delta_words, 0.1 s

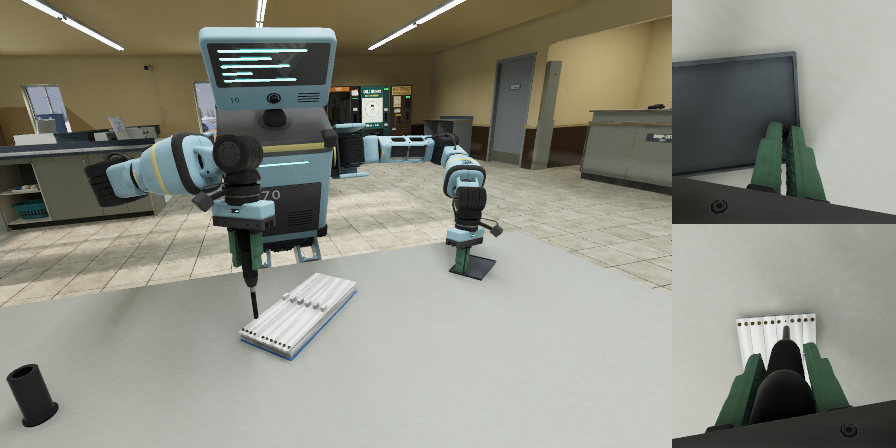R -187 272 587, -3 100 -9, -93 0 36, 34. L 355 456 886, -7 99 -8, -84 -10 -53, 6. Base. Camera 474, -1 32 95, 100 4 0

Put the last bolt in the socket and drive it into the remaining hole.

R up 1 close 34 L right 3 away 4 close 3
